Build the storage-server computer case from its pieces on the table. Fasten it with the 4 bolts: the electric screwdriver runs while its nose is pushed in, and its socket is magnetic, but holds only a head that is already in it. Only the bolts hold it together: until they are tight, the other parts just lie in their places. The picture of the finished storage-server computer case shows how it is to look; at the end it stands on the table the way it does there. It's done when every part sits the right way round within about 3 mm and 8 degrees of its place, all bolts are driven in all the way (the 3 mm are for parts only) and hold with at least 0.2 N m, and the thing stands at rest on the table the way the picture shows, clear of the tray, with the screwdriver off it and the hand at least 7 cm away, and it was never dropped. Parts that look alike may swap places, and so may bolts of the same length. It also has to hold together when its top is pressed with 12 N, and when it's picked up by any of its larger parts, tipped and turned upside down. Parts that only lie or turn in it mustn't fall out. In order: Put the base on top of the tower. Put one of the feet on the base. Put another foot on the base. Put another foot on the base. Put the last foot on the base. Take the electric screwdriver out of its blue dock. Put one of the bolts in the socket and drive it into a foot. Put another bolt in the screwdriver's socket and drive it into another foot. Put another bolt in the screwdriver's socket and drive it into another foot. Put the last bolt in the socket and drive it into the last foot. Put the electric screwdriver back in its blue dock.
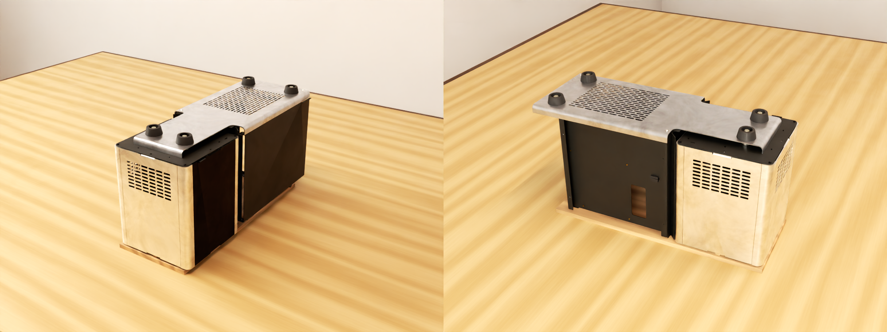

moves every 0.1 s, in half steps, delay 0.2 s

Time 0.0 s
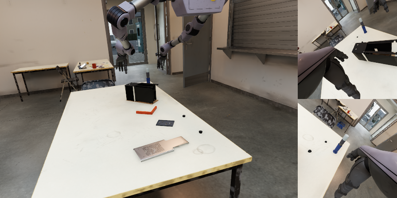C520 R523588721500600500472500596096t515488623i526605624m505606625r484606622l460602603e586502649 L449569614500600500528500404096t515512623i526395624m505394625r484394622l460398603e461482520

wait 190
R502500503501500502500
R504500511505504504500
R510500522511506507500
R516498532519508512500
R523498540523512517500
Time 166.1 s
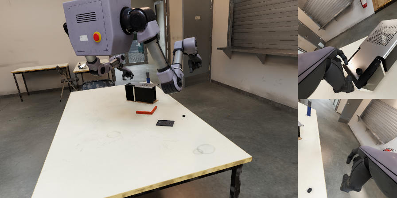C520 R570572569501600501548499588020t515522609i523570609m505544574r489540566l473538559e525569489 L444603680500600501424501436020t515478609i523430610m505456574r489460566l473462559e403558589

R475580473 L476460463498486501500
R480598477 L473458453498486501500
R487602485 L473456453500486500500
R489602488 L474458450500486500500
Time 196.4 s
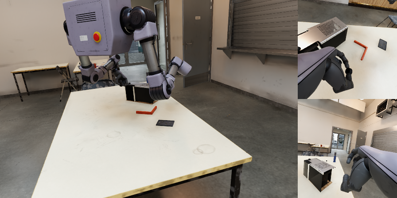C520 R534579593457571556525450583020t515522608i523571609m505543574r489540566l473537559e510573477 L436601622488571431421451463008t516472609i522442609m505456566r488458558l472461553e394567573

R529496479484510488500 L462492494519532493500
R529496479484510488500 L466494489518532492500
R530494480481510488500 L470494485517532490500
R531492482481510488500 L474494483517532490500
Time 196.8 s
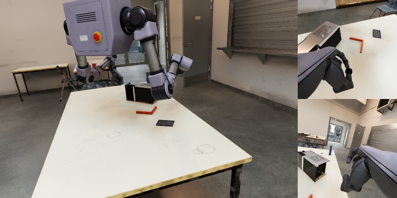C520 R541578587468582548527459587020t515522608i523571609m505543574r489540566l473537559e512572475 L426599622475582449411460478008t516472609i522442609m505456566r488458558l472461553e386567572

R529492483482510489500 L478494482515532489500
R531490482482510489500 L481494479514532488500
R531492482482510489500 L489494476515532487500
R532494479482510489500 L492494474514532485500
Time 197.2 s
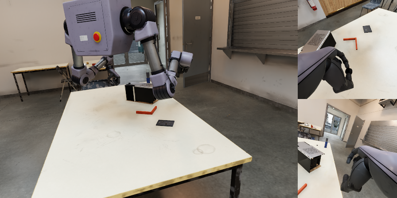C520 R548577583478589539531468590020t515522608i523571609m505543574r489540566l473537559e514572476 L420598619472590466405469496008t516472609i522442609m505456566r488458558l472461553e378568567

R535494480481510490500 L495496471512532484500t500497499
R536492482481510490500 L496496470512532484500
R534492483481510490500 L502496467512530484500
R533494481481510490500 L503496461511532482500
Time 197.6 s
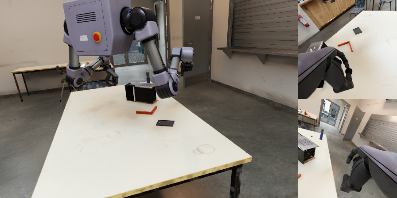C520 R555576579486594530535477591020t515522608i523571609m505543574r489540566l473537559e518571478 L419598615475595480404477514008t516472609i522443609m505456566r488458558l472461553e370567563

R531494482481510490500 L506496458508532482500
R532494484482510492500 L508494458508532482500
R534492483480510493500 L511494455507532480500
R535492480480510493500 L513496454505530481500
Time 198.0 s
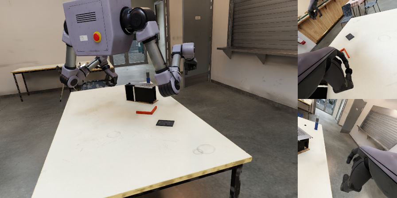C520 R563574574495599516541488590020t515522608i523571609m505543574r489540566l473537559e521570482 L420597606486599494408489537008t516472609i522443609m505456566r488458558l472461553e363566557

R528492484483510494500 L512498456504526484500
R522494490488506495500 L510498469502520487500
R513496495492504498500 L506498483500512493500
hold
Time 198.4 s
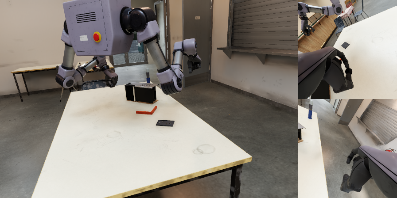C520 R569573570499600503548498588020t515522608i523571609m505543574r489540566l473537559e525569487 L423596597498600501417498555008t516472609i522443609m505456566r488458558l472461553e359565551

hold
hold
hold
hold
hold
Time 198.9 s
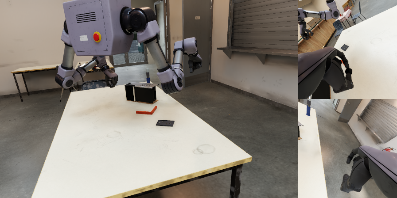C520 R571572569500600501548500587020t515522608i523571609m505543574r489540566l473537559e526568489 L423596596500600501419500558008t516472609i522443609m505456566r488458558l472461553e359565550

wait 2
B506499498
B516496494
B527494489
B537491485
B546489482
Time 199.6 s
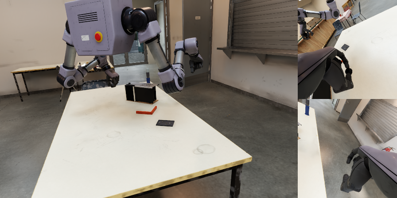C520 R574573571500600501549500587020t515522608i523571609m505543574r489540566l473537559e527568490 L427596599500600500419499559008t516472609i522443609m505456566r488458558l472461553e361565553

B553487480
B559486477
B563485475
B567484474
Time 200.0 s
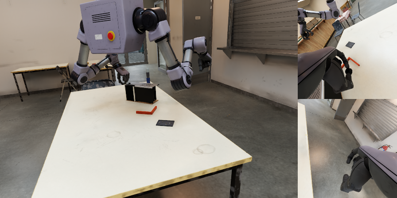C520 R591573578500600501554499584020t515522608i523571609m505543574r489540566l473537559e539568499 L446596615500600501423500563008t516472609i522443609m505456566r488458558l472461553e377565571

R503500501 B567483474
B566483474
B563485475
B559486477
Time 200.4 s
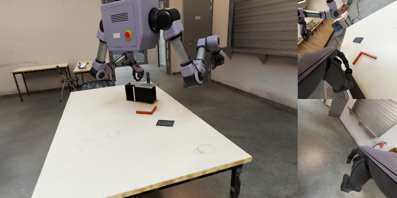C520 R614573587500600501560499580020t515522608i523571609m505543574r489540566l473537559e558568513 L471596633500600501427499568008t516472609i522443609m505456566r488458558l472461553e401565596

B552487480
B544489483
B536492485
B527494489
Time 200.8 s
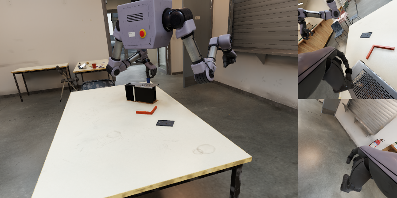C520 R639572594500600501565499576020t515522608i523571609m505543574r489540566l473537559e576568523 L501596651500600501432500574008t516472609i522443609m505456566r488458558l472461553e426565617

B516496494
hold
hold
hold
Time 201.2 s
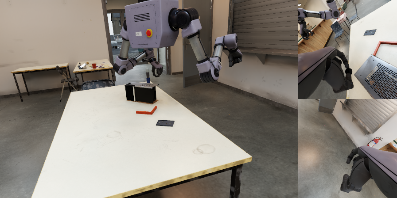C520 R649572596500600501567499574020t515522608i523571609m505543574r489540566l473537559e586568528 L512596657500600501434500575008t516472609i522443609m505456566r488458558l472461553e438565627

hold
hold
hold
hold
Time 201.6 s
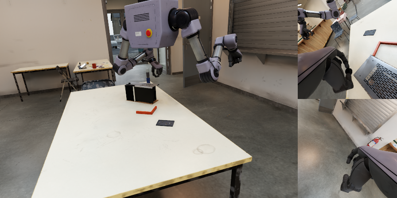C520 R648573596500600501567500574020t515522608i523571609m505543574r489540566l473537559e585568528 L511596656500600501434500575008t516472609i522443609m505456566r488458558l472461553e437565627

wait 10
L499506498
L495520499
L492536498t501497498
L492546498
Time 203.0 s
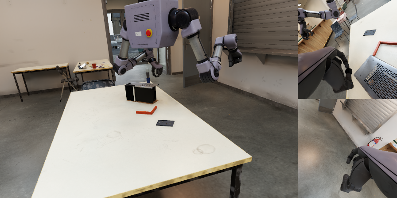C520 R648573596500600501567500574020t515522608i523571609m505543574r489540566l473537559e585568528 L511596656500600501434499575008t516472609i522443609m505456566r488458558l472461553e438565626

L496544498
L499526498t501497499
hold
hold
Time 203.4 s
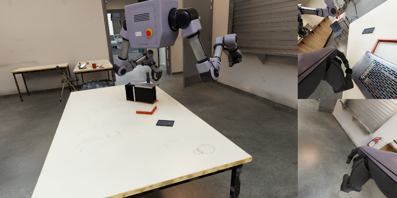C520 R648573596500600501567500574020t515522608i523571609m505543574r489540566l473537559e585568528 L509604656500600500434500575008t516472609i522442609m505456566r488458558l472461553e438567622

hold
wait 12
Lt500497499
hold
hold
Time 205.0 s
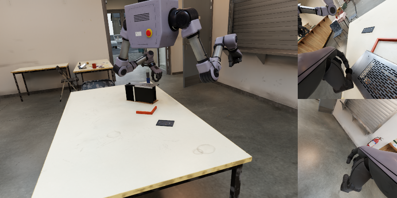C520 R648573596500600501567500574020t515522608i523571609m505543574r489540566l473537559e585568528 L509606656500600501434500575008t516472609i522442609m505456566r488458558l472461553e439567621

hold
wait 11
L500502500
L499510498
L498520497
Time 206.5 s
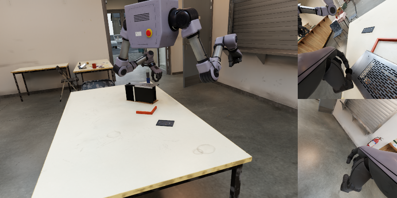C520 R648573596500600501567500574020t515522608i523571609m505543574r489540566l473537559e585568528 L509606656500600501434500575008t516472609i522442609m505456566r488458558l472461553e439567621

L498524497
L498524497
L499516498
hold
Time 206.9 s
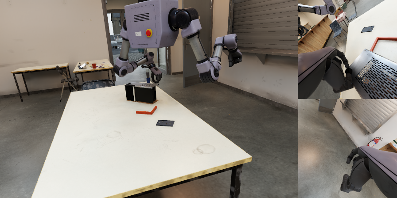C520 R648573596500600501567500574020t515522608i523571609m505543574r489540566l473537559e585568528 L509608656500600500434499575008t516472609i522442609m505456566r488458558l472461553e440568619

hold
hold
hold
Li500503499
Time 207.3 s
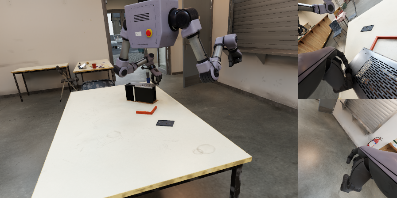C520 R648573596500600501567500574020t515522608i523571609m505543574r489540566l473537559e585568528 L509611655500600501434499575008t516472609i522442609m505456566r488458558l472461553e440568618

hold
hold
Lr500500501
L502502499
L503504501t501498499m500500501r500501501l500500501
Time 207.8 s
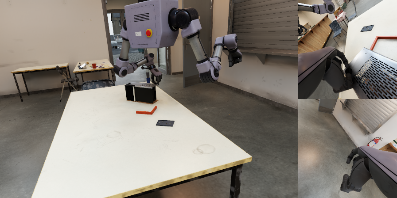C520 R648573596500600501567500574020t515522608i523571609m505543574r489540566l473537559e585568528 L509611655500600501434499575008t516472609i522442609m505456566r488458558l472461553e440568618

L500500500i500502499r500501501
Lt500498499m500500502l500501501
Lr500500501
hold
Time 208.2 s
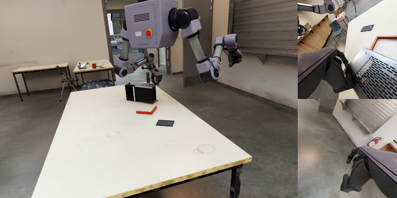C520 R648573596500600501567500574020t515522608i523571609m505543574r489540566l473537559e585568528 L509611655500600501434499575008t516472609i522442609m505456567r488459560l473461554e441568618

hold
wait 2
Lt500499500i500501500
Lt500501500i500499500
hold
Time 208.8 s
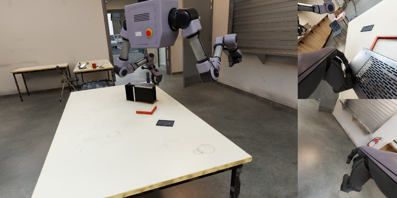C520 R648573596500600501567500574020t515522608i523571609m505543574r489540566l473537559e585568528 L509611655500600501434499575008t516472609i522442609m505456568r488459560l473462555e441568618

Lt500501500i500499500
Lt500501500i500499500
Lt500502500i500498500
Lt500505500i501492500m500500502r500500502l500500501
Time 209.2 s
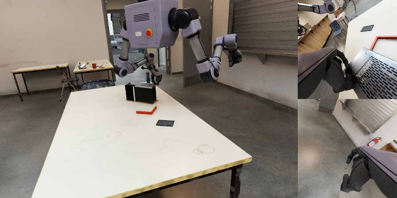C520 R648573596500600501567500574020t515522608i523571609m505543574r489540566l473537559e585568528 L509611655500600501434499575010t516473609i522441610m505456568r488459560l473462555e441568618

Li501491500m500500504r500501503l500501503
Lt500501500m500500504r500501504l500501504
Lt500498500m500500503r500501503
Lm500500502r500500502l500500502
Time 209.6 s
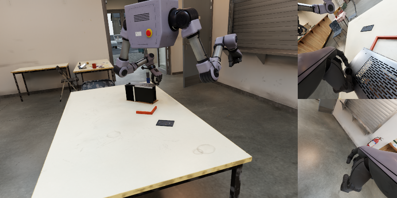C520 R648573596500600501567500574020t515522608i523571609m505543574r489540566l473537559e585568528 L509611655500600501434499575017t516478609i523435610m505456570r489459562l473462556e441568618

hold
Lm500500501r500500501
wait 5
L501492502t500502500i500498500
L503474505
L510460513
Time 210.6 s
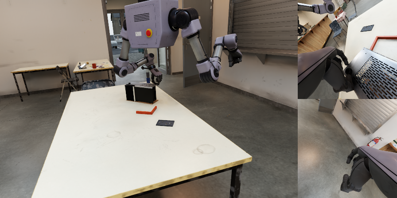C520 R648573596500600501567500574020t515522608i523571609m505543574r489540566l473537559e585568528 L509611655500600501434499575017t516476609i523432610m505456574r489460566l473462559e441568618

L521460520
L526468522
hold
L504496502
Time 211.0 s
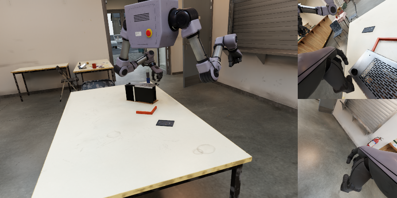C520 R648573596500600501567500574020t515522608i523571609m505543574r489540566l473537559e585568528 L510605657500600501434499575019t516478609i523430610m505456574r489460566l473462559e442568622

hold
hold
hold
hold
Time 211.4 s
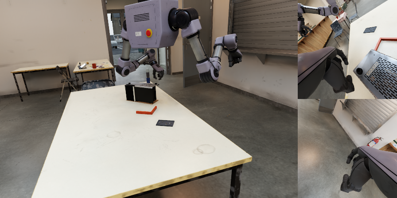C520 R648573596500600501567500574020t515522608i523571609m505543574r489540566l473537559e585568528 L513602659500600500434500575020t516478609i523430610m505456574r489460566l473462559e444568624

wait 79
L500500504500498500500
L501496518500492500500
L499494535500484500500
L492496558500474500500
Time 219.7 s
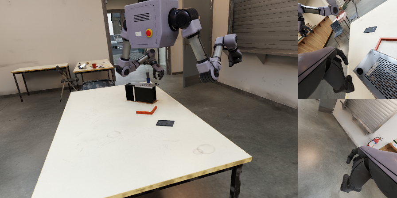C520 R648573596500600501567500574020t515522608i523571609m505543574r489540566l473537559e585568528 L513602659500600501434500575020t516478609i523430610m505456574r489460566l473462559e444568624

L484502576500466500500
L476508583502462499500
L471514581502460499500
L464520574500460500500
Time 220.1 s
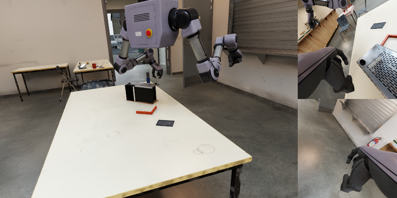C520 R648573596500600501567500574020t515522608i523571609m505543574r489540566l473537559e585568528 L512602671499600500422499562020t516478609i523430610m505456574r489460566l473462559e437563634

L461522569499462498500
L457526573502460499500
L455528574502460499500
L453532566502462499500
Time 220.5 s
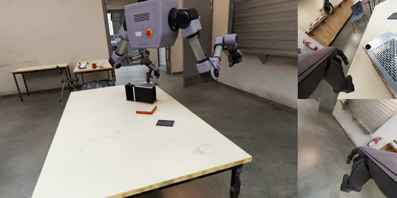C520 R648573596500600501567500574020t515522608i523571609m505543574r489540566l473537559e585568528 L505605687500600500407500538020t516478609i523430610m505456574r489460566l473462559e427554642

L451534563502462499500
L451536563503460501500
L453538562501460502500
L450540561500462500500
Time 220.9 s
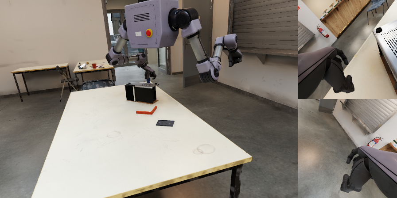C520 R648573596500600501567500574020t515522608i523571609m505543574r489540566l473537559e585568528 L495612702500600500400500510020t516478609i523430610m505456574r489460566l473462559e421547646

L447538560502462499500
L447540560503460501500
L450542557503462501500
L449544555501462502500
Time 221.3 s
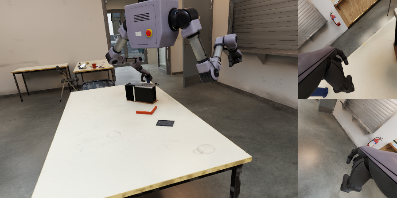C520 R648573596500600501567500574020t515522608i523571609m505543574r489540566l473537559e585568528 L485620715500600500402500481020t516478609i523430610m505456574r489460566l473462559e421546647

L440546555501460502500
L439540551501462502500
L436538546503462501500
L433542543503460501500
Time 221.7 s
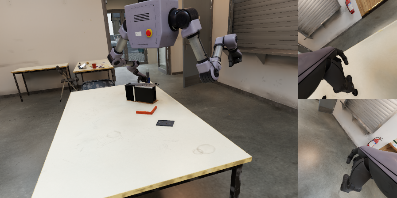C520 R648573596500600501567500574020t515522608i523571609m505543574r489540566l473537559e585568528 L473628727500600500411500454020t516478609i523430610m505456574r489460566l473462559e425549648

L434544538500462500500
L449532524500472500500
L466518513501482502500
L483510503
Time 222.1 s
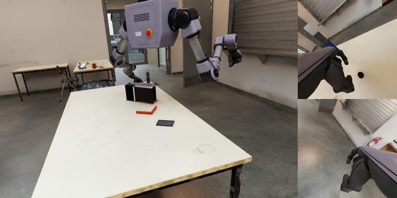C520 R648573596500600501567500574020t515522608i523571609m505543574r489540566l473537559e585568528 L461636736500600500425500434020t516478609i523430610m505456574r489460566l473462559e430550651

L496504500
hold
hold
hold
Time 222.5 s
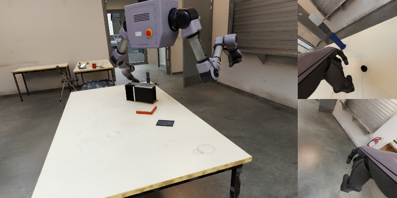C520 R648573596500600501567500574020t515522608i523571609m505543574r489540566l473537559e585568528 L455639739500600500433500426020t516478609i523430610m505456574r489460566l473462559e432550652

hold
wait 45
L503504498
L509508492
L518516487
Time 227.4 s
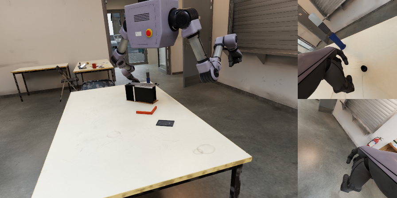C520 R648573596500600501567500574020t515522608i523571609m505543574r489540566l473537559e585568528 L455639739499600500433500426020t516478609i523430610m505456574r489460566l473462559e432550652

L526526481
L528532481
L529540479
L522538485
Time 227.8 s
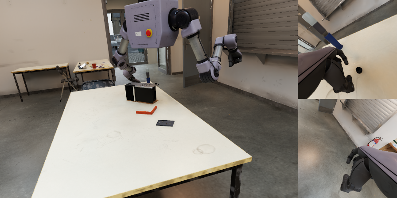C520 R648573596500600501567500574020t515522608i523571609m505543574r489540566l473537559e585568528 L459643735499600500433500426020t516478609i523430610m505456574r489460566l473462559e433553650

L511530491
L503518498
L498508501
hold
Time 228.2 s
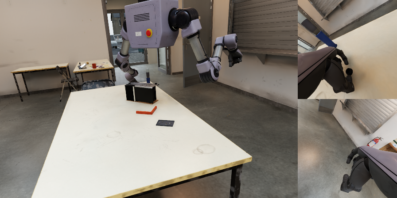C520 R648573596500600500567500574020t515522608i523571609m505543574r489540566l473537559e585568528 L463650733499600500433500426020t516478609i523430610m505456574r489460566l473462559e439557649

L500500500
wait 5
L500502500
L500506500
L500508500
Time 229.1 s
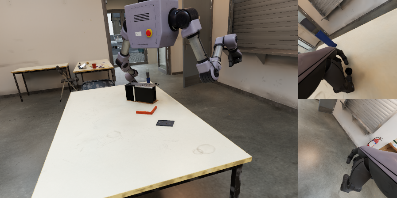C520 R648573596500600501567500574020t515522608i523571609m505543574r489540566l473537559e585568528 L463651733499600500433500426020t516478609i523430610m505456574r489460566l473462559e441557650

L500506500
L499500498
hold
hold
